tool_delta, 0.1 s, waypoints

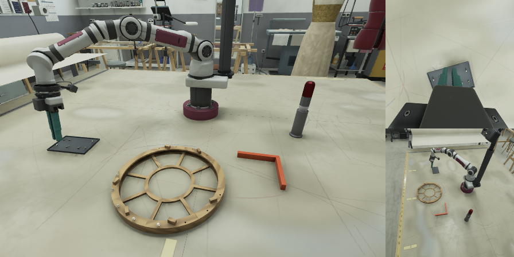R -462 353 575, -6 99 -16, -85 4 52, 10. Camera 418, 0 49 87, 100 1 0

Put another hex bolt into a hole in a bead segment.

R481553509492493469500
